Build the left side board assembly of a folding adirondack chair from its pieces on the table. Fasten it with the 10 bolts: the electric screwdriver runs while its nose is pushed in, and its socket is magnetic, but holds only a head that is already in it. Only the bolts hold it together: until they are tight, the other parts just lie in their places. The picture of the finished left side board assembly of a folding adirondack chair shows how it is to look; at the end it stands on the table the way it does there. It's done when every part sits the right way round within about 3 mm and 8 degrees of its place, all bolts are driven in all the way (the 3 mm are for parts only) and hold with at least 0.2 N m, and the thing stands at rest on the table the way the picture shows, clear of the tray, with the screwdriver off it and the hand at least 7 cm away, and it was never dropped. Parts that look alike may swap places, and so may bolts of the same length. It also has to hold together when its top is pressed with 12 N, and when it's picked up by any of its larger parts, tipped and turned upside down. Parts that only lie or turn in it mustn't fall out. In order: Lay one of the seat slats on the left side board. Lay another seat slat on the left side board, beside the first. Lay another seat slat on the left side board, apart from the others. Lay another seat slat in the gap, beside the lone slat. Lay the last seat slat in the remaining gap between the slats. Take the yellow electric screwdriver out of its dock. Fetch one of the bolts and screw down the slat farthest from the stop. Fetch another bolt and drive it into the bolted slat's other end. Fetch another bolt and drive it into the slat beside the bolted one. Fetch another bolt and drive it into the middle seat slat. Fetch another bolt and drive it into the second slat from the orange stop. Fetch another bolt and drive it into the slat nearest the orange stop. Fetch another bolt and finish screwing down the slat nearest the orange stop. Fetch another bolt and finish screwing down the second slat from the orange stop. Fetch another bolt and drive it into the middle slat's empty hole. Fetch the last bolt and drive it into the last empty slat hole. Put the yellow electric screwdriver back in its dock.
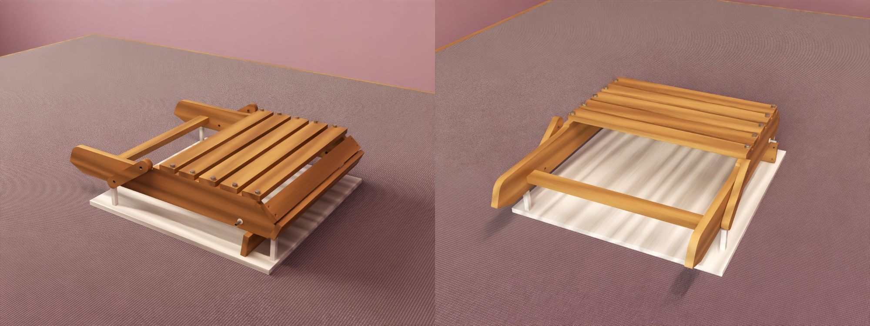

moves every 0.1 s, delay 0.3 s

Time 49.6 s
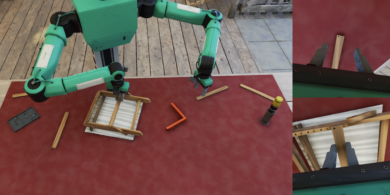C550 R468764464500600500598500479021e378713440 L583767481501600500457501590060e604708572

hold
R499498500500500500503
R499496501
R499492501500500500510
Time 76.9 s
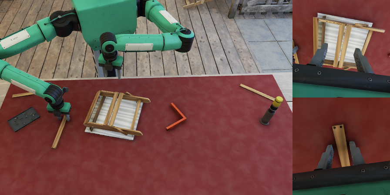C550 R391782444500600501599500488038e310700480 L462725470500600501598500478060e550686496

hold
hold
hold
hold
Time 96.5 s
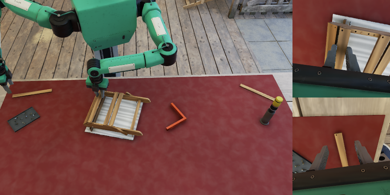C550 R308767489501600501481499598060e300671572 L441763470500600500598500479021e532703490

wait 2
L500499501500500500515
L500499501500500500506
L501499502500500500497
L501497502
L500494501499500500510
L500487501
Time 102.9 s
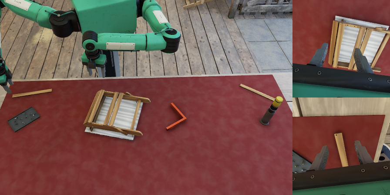C550 R308767489501600501481499598060e300671572 L442726474500600500598500479060e533683490

R511514502
R514519501
R514521501500500501500
R512520501e494509487 L501499501
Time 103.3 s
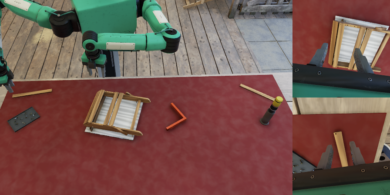C550 R310769489501600501481500598038e300672572 L442726474500600500598500479060e533683490

R508516501
R505511501
R503506501
R501502501
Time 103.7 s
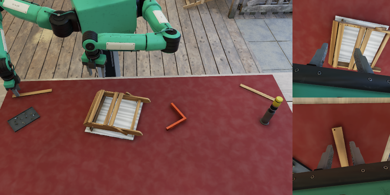C550 R316778489500600500481500598038e297675567 L442726474500600500598500479060e533682490

hold
hold
hold
hold
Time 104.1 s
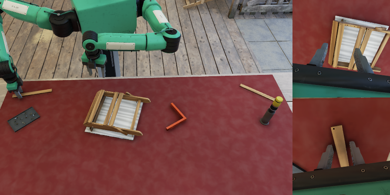C550 R317782489500600500481500598038e296676565 L442726474500600500598500479060e533682490

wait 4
R501499501
R501499500500499500500
R501500500500499500481
R501500500
hold
R501499501500500500496
hold
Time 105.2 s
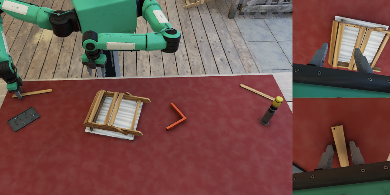C550 R317782489500600500480500598029e296676564 L442726474500600500598500479060e533682490

hold
hold
hold
R500499501
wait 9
R501498501 L501499501
R501493501 L506500502
R501486501 L513501503500498500500
R506480499500499500500 L523502504500496500500
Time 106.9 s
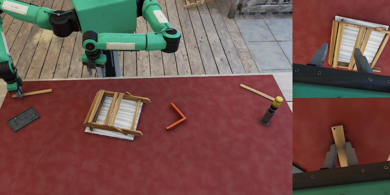C550 R317782489500600501480499598021e296676564 L442726474500600500598500479060e533682490

R512476497500497500500e502497504 L533504506500495500500
R521476494500495500500 L541506507500494500500
R529479490500493500500 L546507508500493500500
R537484486500490500500 L548507509500492500500
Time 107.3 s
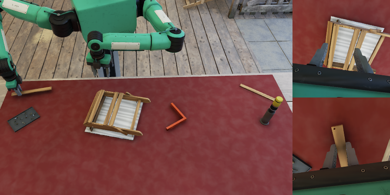C550 R319776488500600501479499598021e297674566 L449727475500600500599500483060e538683492

R543489483500488500500e490509467 L549507509500492500500
R545492481500488499500 L550507509500492500500
R545492480500488499500 L551507510500492500500
R546491481500488500500 L552507511500492499500
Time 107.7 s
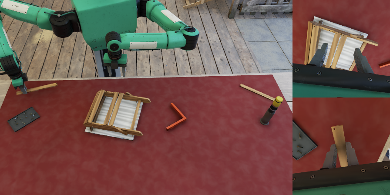C550 R333767483500600501466499594021e296674561 L470730478500600500600500494060e557686500

R547491481500488500500 L552507510500492499500
R547492481499488500500 L551508510501492500500
R546492482499488499500 L550508509501493500500
R545491482500488499500 L551507507500493499500e530503542
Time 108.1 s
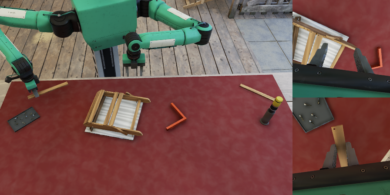C550 R353764474500600501449499586021e292679541 L492734482500600499600500506060e576690514

R545491481500488500500e513519439 L552508507500492499500
R545492481500488500500 L552509507500492500500e525504545
R545492482500488500500 L551508508500492500500
R546491483500488500500 L550506508500492500500
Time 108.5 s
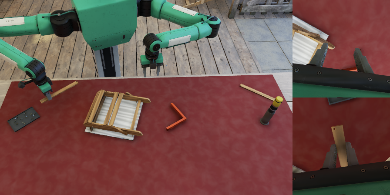C550 R373760465500600501434499575021e294685515 L515737485500600500598500518060e591692533

R546492484500488500500e531509445 L550508509500492500500
R546491483499488499500 L551509509500492499500
R546490483499488499500e537506451 L551509510500492499500
R545490482500488500500 L550509509500492500500e507505536
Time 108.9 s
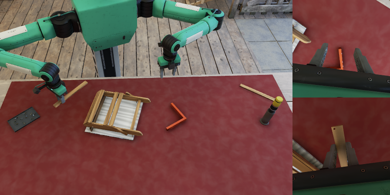C550 R393757457499600501421499562021e304694489 L537742488499600500595501530060e601694553

R545489480500488500500e541504458 L550506507500492500500
R545491481500488499500 L550506508500493499500e504498530
R544492483499488499500 L549507510500493499500
R542493483499488500500 L548504509499492499500
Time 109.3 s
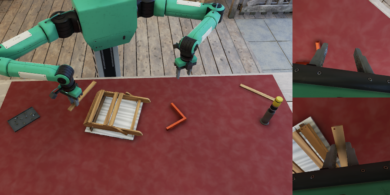C550 R414753448499600501411499546021e320696468 L560745492499600500591501541060e605696571

R538498484500489500500 L548506509500492500500
R530504487500492499500 L550506508500492500500
R521510492499494499500 L551506507500492499500
R511516496 L550506507500492499500e500498510
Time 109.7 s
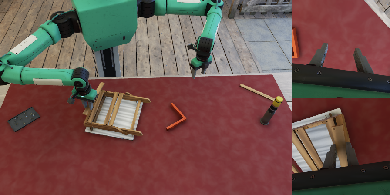C550 R433751440499600501404499529021e338697453 L582749496500600500586500552060e607695584

R504519498500499500500 L549505507499492499500
R500516499 L548505508499492499500
R499510500 L548506509500492500500
R499504501 L549506509500492500500
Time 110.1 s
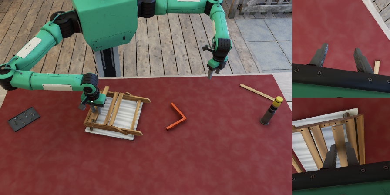C550 R441756437500600500402500522021e348699447 L605752499500600500578500562060e607695591

R499501501 L549507508500493499500
L549506508500493499500
L549506508500492499500
L545509508500492499500e500500486
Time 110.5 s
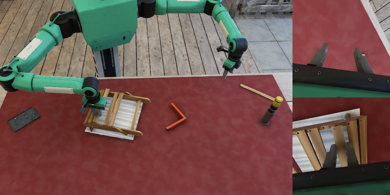C550 R441760437500600501402500521021e349702447 L627755502499600500570501571060e606696593

Re501500500 L540512507500494499500
L530513506500496499500
L520514504500497499500
L510511501
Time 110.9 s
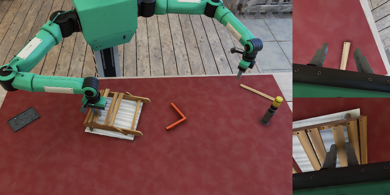C550 R442760437500600501402500521021e349701447 L648759506499600500562500579060e606697590

L503510500500499499500
L499505500
hold
hold
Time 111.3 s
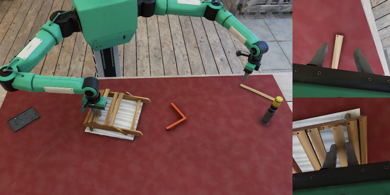C550 R442760437500600501402499521021e349702448 L656765507500600500559500581060e606699585

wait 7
R499500500
R499501500
R498503501499499500500
R498503501
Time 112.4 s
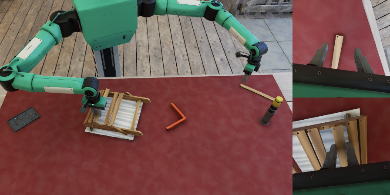C550 R441760437500600501402499521021e349702448 L656766507500600500558500581060e606700585

R498502500
R498502500
hold
hold
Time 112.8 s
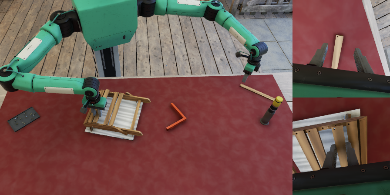C550 R441762437499600500402500521021e349702448 L656766507500600500558500581060e606700585

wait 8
R499499500
R499500499
hold
hold
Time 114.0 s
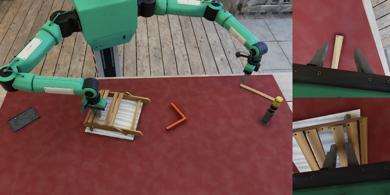C550 R441762437499600500402500521021e349702448 L656766507500600500558500581060e606700585

R498499501
hold
hold
hold
hold
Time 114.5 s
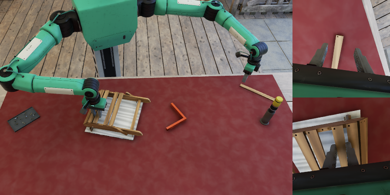C550 R441762436499600500402500521021e348702448 L656766507500600500558500581060e606700585

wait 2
R499499500500500500514
R499499500500500500506
hold
R499500501
R499500501500500499503
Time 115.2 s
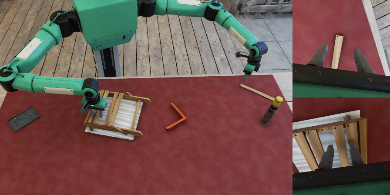C550 R441762436499600500402499521035e348702448 L656766507500600500558500581060e606700585

R499498501
R499494501500500500511
R499487500
R499479499500500500510
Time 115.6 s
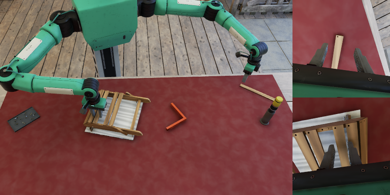C550 R441762436500600500402500521030e348702448 L656766507500600500558500581060e606700585

R499469498
R498461497500500500509
R498456495
R499454494
